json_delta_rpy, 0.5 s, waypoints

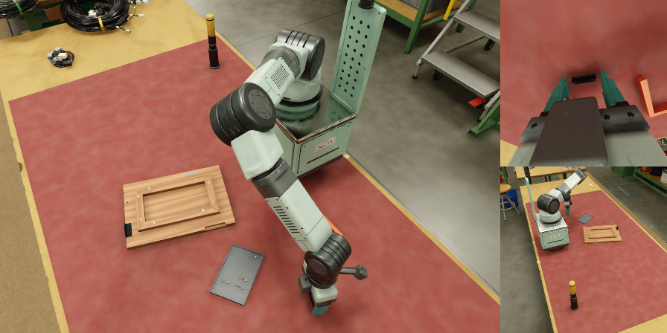R 241 427 785, 0 -1 -100, -31 -95 1, 62. Camera 551 655 1690, -33 -57 -76, -86 51 -1

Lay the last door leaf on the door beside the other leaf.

{"arm": {"position": {"x": 0.2, "y": 0.1, "z": -7.3}, "rotation": {"roll": 0.3, "pitch": -0.2, "yaw": 0.0}, "grip": 0.62}}
